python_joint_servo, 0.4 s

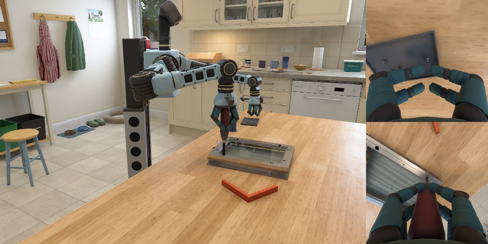R joints 117 108 -108 122 -95 102 6, 320 -466 164, 0 -3 -100, -99 -15 1, 7, tips 19 -12 129, 19 11 129, -19 11 128, -19 -12 129. L joints 71 31 -81 67 75 -79 -84, 584 187 23, 6 -4 -100, 49 87 0, 7, tips 19 12 109, 19 -12 109, -19 -12 109, -19 12 109. Torso joints 635. Base. Camera 198 -1501 485, -4 96 -28, 100 3 -1
right.servo_j([2.044, 1.885, -1.884, 2.125, -1.651, 1.772, 0.106])
right.gripper.move(0.007)
right.move_thumb(0.019, -0.012, 0.129)
right.move_index(0.019, 0.011, 0.129)
right.move_middle(-0.019, 0.011, 0.128)
right.move_ring(-0.019, -0.012, 0.129)
left.servo_j([1.246, 0.532, -1.418, 1.168, 1.311, -1.371, -1.458])
left.gripper.move(0.007)
left.move_thumb(0.019, 0.012, 0.109)
left.move_index(0.019, -0.012, 0.109)
left.move_middle(-0.019, -0.012, 0.109)
left.move_ring(-0.019, 0.012, 0.109)
torso.move(0.635)
base.move(0.000, 0.000, 0.000)

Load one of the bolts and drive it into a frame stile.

right.servo_j([2.026, 1.887, -1.901, 2.125, -1.665, 1.742, 0.106])
right.gripper.move(0.000)
right.move_thumb(0.018, -0.001, 0.124)
right.move_index(0.022, -0.008, 0.119)
right.move_middle(-0.016, -0.006, 0.119)
right.move_ring(-0.016, 0.007, 0.119)
left.servo_j([1.246, 0.530, -1.418, 1.164, 1.311, -1.372, -1.459])
left.gripper.move(0.008)
left.move_index(0.019, -0.013, 0.109)
